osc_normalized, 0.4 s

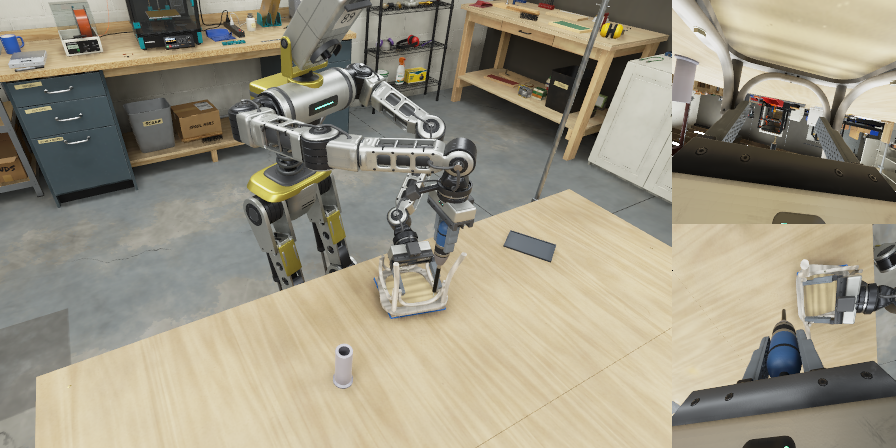R 613 -143 299, 1 1 -100, -87 50 -1, 35. L 557 -101 85, 75 -52 -41, 57 82 0, 92. Base. Camera 933 -869 907, -53 60 -60, 74 67 2

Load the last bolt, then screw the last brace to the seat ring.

[0.000, 0.000, 0.000, 0.000, 0.000, 0.000, 0.55, -0.011, -0.001, -0.007, 0.000, 0.000, 0.000, -0.79, 0.000, 0.000, 0.000]
